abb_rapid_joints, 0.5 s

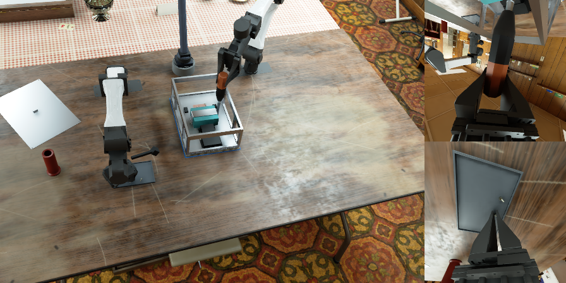R joints -7 58 41 80 90 60, 536 -324 776, 0 0 -100, 92 39 0, 6. L joints 44 -32 136 3 91 1, 316 59 966, 70 -64 -31, 68 74 -1, 34. Camera 1401 -410 2071, -58 25 -78, 29 95 9
T_ROB_R: MoveAbsJ [-7.4,58.4,41.3,80.2,90.2,59.8], vmax, fine, tool0;
T_ROB_R: g_MoveTo 5.7;
T_ROB_L: MoveAbsJ [43.6,-31.5,136.4,3.5,90.9,0.7], vmax, fine, tool0;
T_ROB_L: g_MoveTo 33.8;

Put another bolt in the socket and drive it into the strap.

T_ROB_R: MoveAbsJ [-7.4,58.4,41.4,80.1,90.2,59.9], vmax, fine, tool0;
T_ROB_R: g_MoveTo 4.5;
T_ROB_L: MoveAbsJ [43.9,-31.5,137.3,2.6,91.5,0.8], vmax, fine, tool0;
T_ROB_L: g_MoveTo 23.7;
